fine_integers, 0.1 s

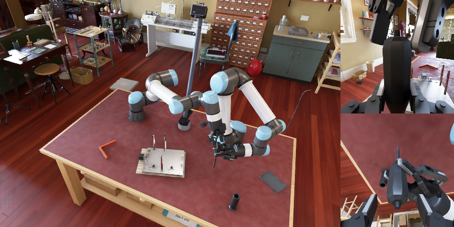R 418 359 350, 10 33 -94, -97 26 -1, 60. L 414 367 269, 50 -86 0, -86 -50 -1, 32. Camera 1371 488 1252, -72 -33 -61, -42 91 2
41755,35934,34997,-17315,22577,2912,6016,41397,36652,26920,15879,-9187,15877,3174

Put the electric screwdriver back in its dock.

41987,35446,38497,-17330,22595,2906,6013,41495,36756,27019,15856,-9194,15870,2224
